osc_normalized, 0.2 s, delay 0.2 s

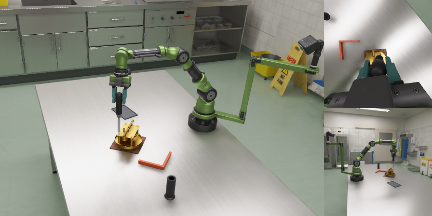R 427 -332 282, 28 7 -96, 22 -97 -1, 38. Camera 1715 333 1079, -82 -28 -50, -36 93 7

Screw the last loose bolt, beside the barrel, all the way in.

[0.004, -0.007, -0.018, 0.000, 0.000, 0.000, 1.00]
